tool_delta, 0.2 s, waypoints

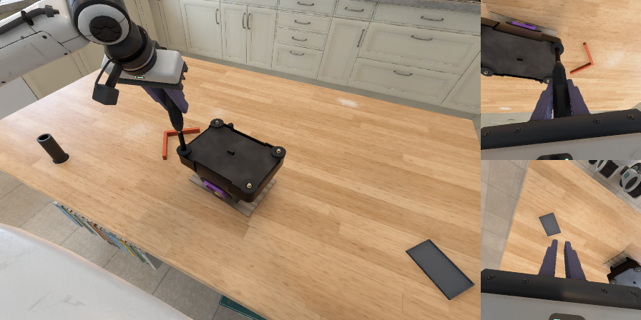R 403 281 104, 2 97 25, -100 0 8, 16. L -150 306 459, 10 87 49, -98 0 20, 28. Base. Head 25 47. Camera 569, 0 73 68, 100 0 0

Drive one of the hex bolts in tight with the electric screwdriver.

R499501500500500500500 L502500503499500501490 B500500500
